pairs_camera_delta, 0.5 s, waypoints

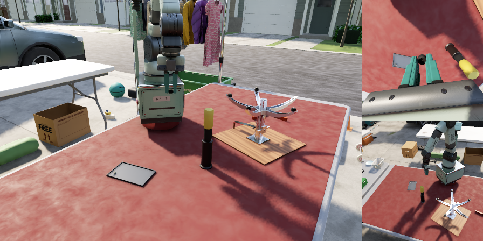R -38 -115 960, -2 92 39, 100 1 3, 18. Camera 548, 1 -92 -40

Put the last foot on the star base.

position x=+181 y=-31 z=+45 rotation rx=-0.2 ry=+25.1 rz=+10.3 grip=-4
